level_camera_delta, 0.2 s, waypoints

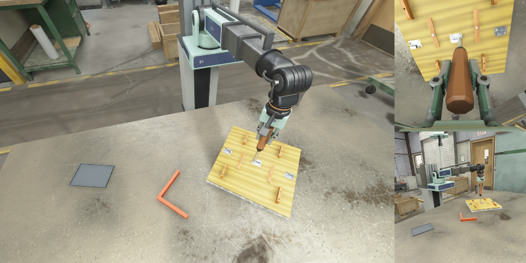R 230 490 375, 0 100 -1, -83 1 55, 27. Base. Camera 670, -1 77 64, 100 1 0

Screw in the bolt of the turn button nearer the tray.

R499486500500500500482
